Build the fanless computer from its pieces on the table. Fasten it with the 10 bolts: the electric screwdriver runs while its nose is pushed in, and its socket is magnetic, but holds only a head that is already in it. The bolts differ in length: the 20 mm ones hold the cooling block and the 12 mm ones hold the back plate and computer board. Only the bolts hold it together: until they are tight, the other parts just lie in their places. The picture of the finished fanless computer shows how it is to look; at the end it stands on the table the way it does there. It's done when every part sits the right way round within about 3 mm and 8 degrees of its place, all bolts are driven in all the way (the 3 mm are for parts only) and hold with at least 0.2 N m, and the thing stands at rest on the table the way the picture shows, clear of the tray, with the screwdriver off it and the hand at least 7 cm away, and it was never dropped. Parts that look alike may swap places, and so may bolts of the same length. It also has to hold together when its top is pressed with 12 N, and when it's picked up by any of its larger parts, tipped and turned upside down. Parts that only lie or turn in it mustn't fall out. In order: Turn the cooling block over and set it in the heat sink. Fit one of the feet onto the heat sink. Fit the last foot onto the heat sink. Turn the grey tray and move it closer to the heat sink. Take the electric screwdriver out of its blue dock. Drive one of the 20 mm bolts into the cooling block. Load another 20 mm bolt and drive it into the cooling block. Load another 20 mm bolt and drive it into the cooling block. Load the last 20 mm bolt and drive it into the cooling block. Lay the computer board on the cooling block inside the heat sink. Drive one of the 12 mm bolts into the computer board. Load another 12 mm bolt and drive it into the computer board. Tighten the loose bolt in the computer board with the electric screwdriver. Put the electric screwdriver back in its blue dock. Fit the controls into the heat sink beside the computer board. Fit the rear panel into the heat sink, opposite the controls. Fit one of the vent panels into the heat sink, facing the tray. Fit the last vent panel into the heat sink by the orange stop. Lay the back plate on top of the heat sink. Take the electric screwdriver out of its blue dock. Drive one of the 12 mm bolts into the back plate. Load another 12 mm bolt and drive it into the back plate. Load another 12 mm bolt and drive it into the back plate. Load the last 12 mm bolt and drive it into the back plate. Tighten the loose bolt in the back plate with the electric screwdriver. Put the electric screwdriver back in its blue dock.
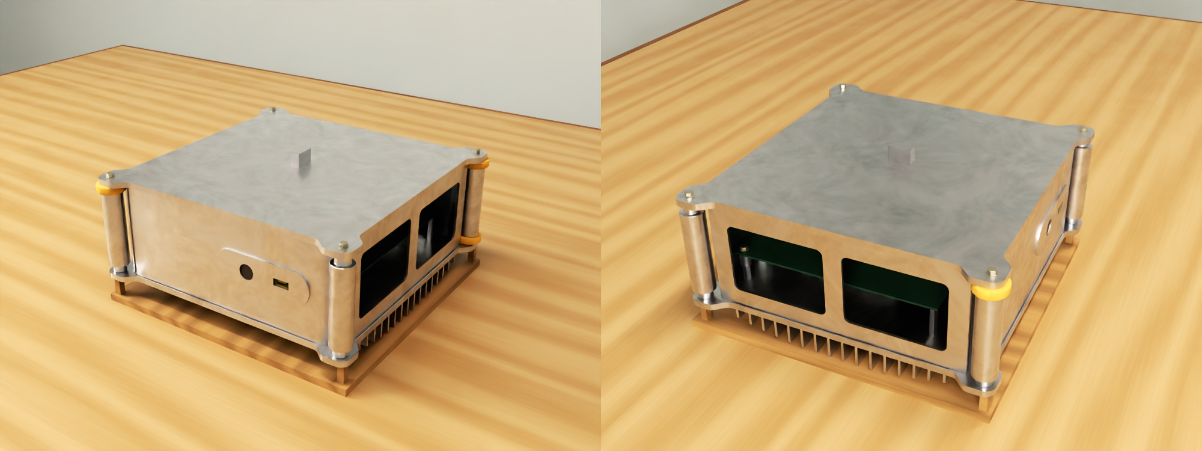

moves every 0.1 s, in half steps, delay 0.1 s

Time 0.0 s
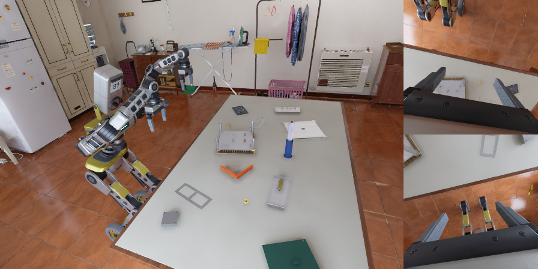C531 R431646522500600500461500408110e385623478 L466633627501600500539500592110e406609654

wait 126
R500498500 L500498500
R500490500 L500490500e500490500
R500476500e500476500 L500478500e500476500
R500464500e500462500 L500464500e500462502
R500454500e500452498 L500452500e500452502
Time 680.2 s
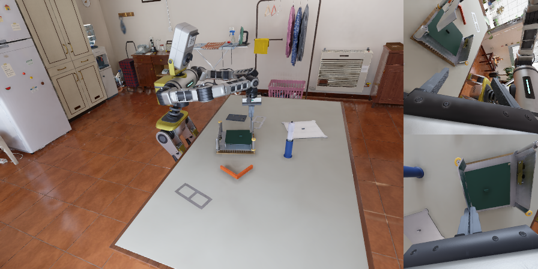C531 R564670570500600500401500513001e497615543 L549659632442554439427432508097e539648721

L504494538510540437500
L504492538512544439500
L502492540515548442500
L504492542519552446500
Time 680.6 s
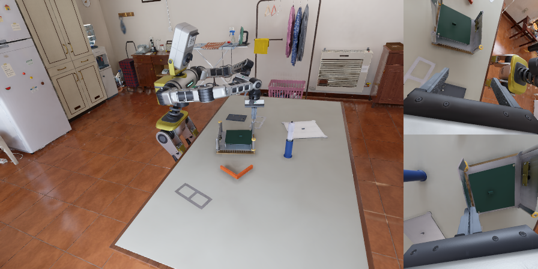C531 R566671568500600500401499515001e498616545 L550657640461582458409472530097e540641721

L504490540523554450500e508450499
L504490540526552453500e503432506
L504488540526550459500e499432508
L503490534523544470500e496444504
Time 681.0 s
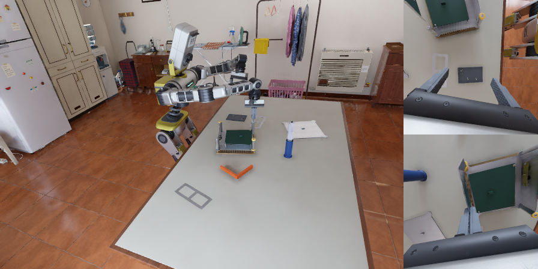C531 R566671568500600500401500515001e498616545 L551655649484597484422498562097e541631721

Re498506502 L502494524518530480500e496460502
L501498514511518489500
L501498506506508495500
R502494500
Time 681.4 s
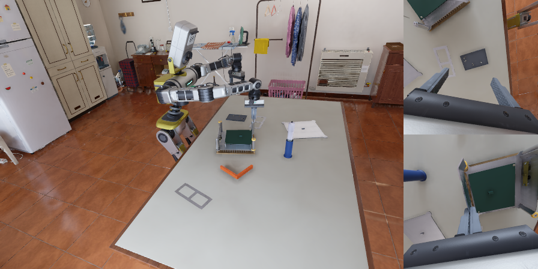C531 R566672568499600500401499515001e498616544 L551654655499600500439500579097e541623722

hold
hold
hold
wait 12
R498510502
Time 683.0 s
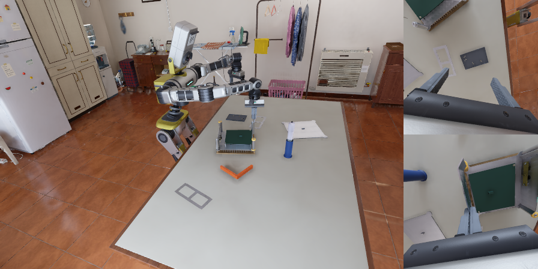C531 R566671568500600500401500515001e498615544 L551654655500600500440499580097e541623722

R492528505
R492544503
R494554501
R496558500
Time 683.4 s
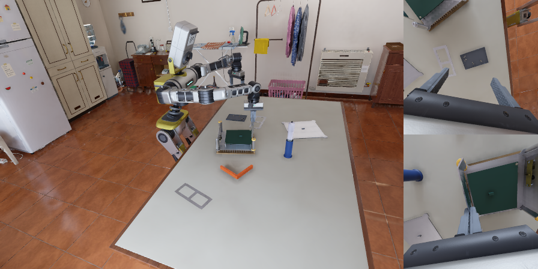C531 R565678568500600500401500515001e497618543 L551654655500600500440500580097e541623722

R498558502
R498554502
R500548500
R500538500
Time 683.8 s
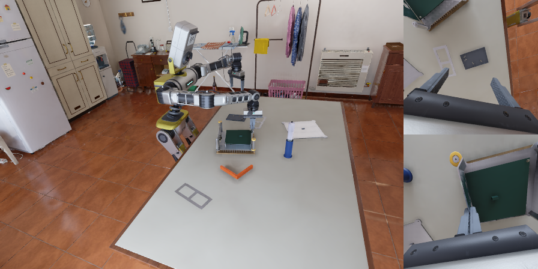C531 R564690569500600500401500515001e498624543 L551654655500600500440500580097e541623722

R500532500
R500522500
R500512498
R500506498
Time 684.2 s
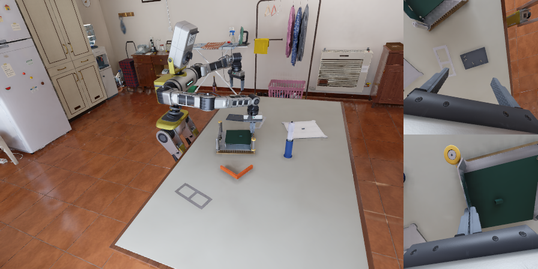C531 R564696569500600500401500515001e498628544 L551654655500600500440500580097e541623722

R500506498
R500506500
R500506500
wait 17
R500500498500502500500
R498494498498502500500
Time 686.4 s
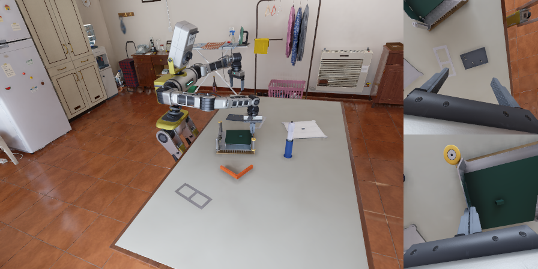C531 R565697568500600500401500515001e498628544 L551654655500600500440500580097e541623722

hold
R498498500498500500500
R500502500498500500500
R502502500498500498500
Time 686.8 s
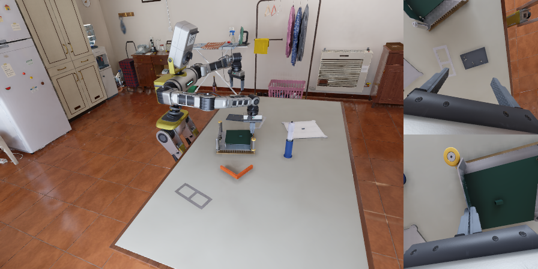C531 R564696568500600499401500516001e498628544 L551654655500600500440500580097e541623722

hold
R500502500498500500500
R502500502
R502500502
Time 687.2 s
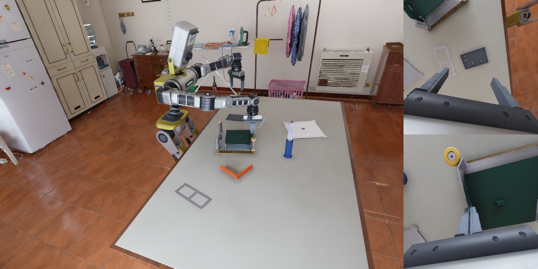C531 R564697568500600497401501516001e498628544 L551654655500600500440500580097e541623722

hold
R502500500
hold
R502502500500500498500
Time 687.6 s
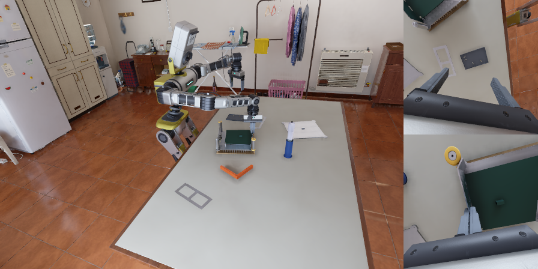C531 R565697568500600497401500515001e499628544 L551654655500600500440500580097e541623722

hold
R502504502502500498500
R502504502502500498500
R502504502
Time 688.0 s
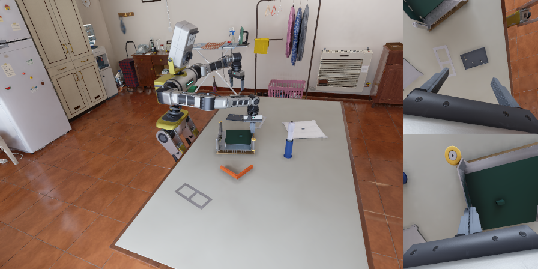C531 R565697568501600498401501515001e498628544 L551654655500600500440500580097e541623722

R502504504502500498500
R500506504
R500506504502500500500
R500504504500502502500
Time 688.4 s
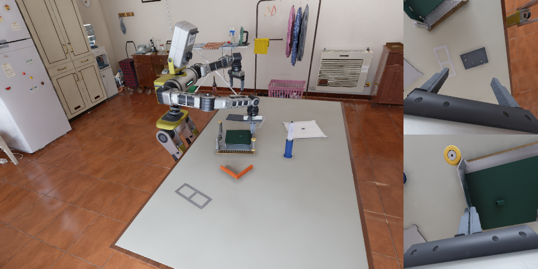C531 R565697568501600499401501515001e498628543 L551654655500600500440500580097e541623722

R500504500500500500500
R500504498500498498500
hold
R500504502500500502500
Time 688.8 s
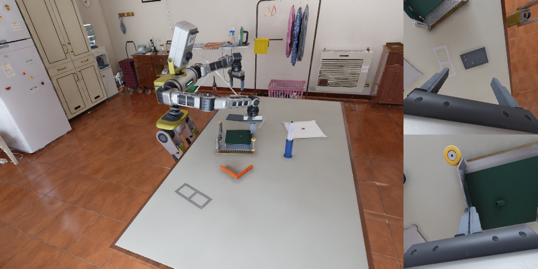C531 R565697568501600500401501515001e498628543 L551654655500600500440500580097e541623722

hold
R500504502
hold
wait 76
L502502498500494500500
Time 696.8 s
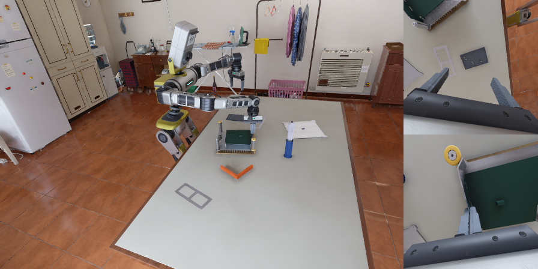C531 R565697568500600500401500515001e498629544 L551654655500600500440500580097e541623722

R500502502500500502500 L508508497500480500500e498490502
R500502502500500502515 L514516495500462500500
R500502502500500502506 L521522492500444500500
R500502502500500500508 L525528488500432500500e505500491
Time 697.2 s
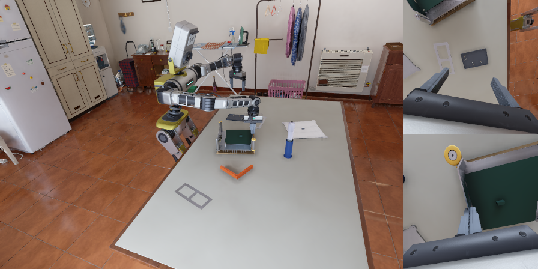C531 R565697568499600500401499515001e499629544 L553655654500600500428500570097e541621722

L527528487500426500500
R500500500500500500506 L525528488500424500500
L523528486500424500500
R500492498 L525528486500424498500
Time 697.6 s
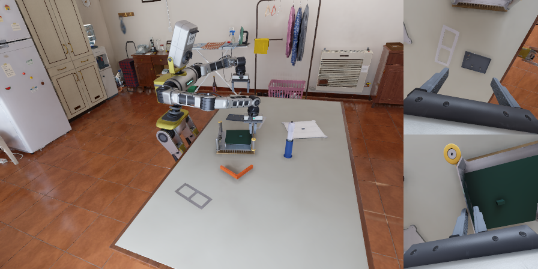C531 R565698568499600500401499515014e499628545 L558661652499600501403499523097e542622720

R500484498 L525528488500424498500
R500474500 L525528488500424500500
R502466502 L525530488500424500500
R502462500500500500505 L527530487500424498500
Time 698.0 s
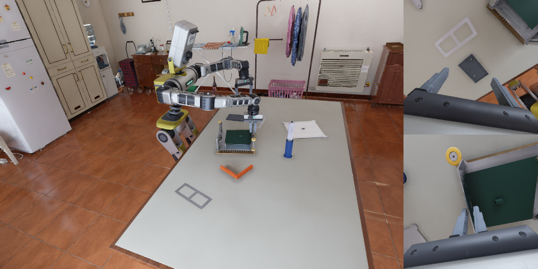C531 R565694568499600500401499515014e498627544 L564668649499600501406499467097e544625717

R500466500 L525528488500424498500e507504485
R500466498 L527528487500424500500
R500460500500500500497 L527528487500424500500
R500462500 L525530488500424498500
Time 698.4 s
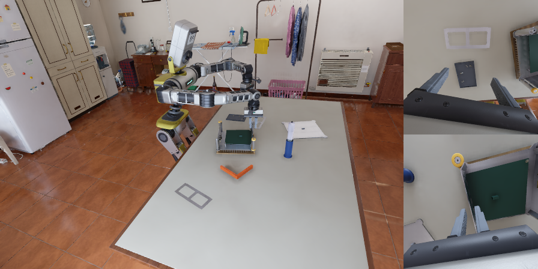C531 R565687568499600500401499515019e498623544 L569674646499600501438500421097e546626713

R500468500 L525528490500424498500
R500482500 L525528492500424500500
L525528490498424500500
L525528488500424500500
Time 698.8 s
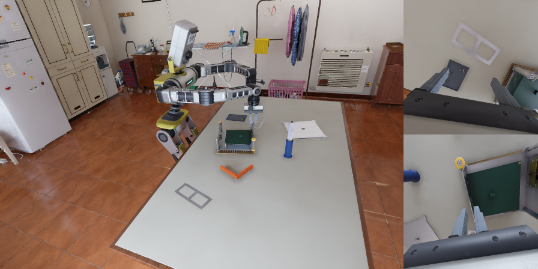C531 R565680568499600500401499515016e498619543 L575680644499600501491501400097e547629709

R500500500 L525528488500424500500e506506479
L525528488500424498500
L527526487500424498500
L527526487500426500500
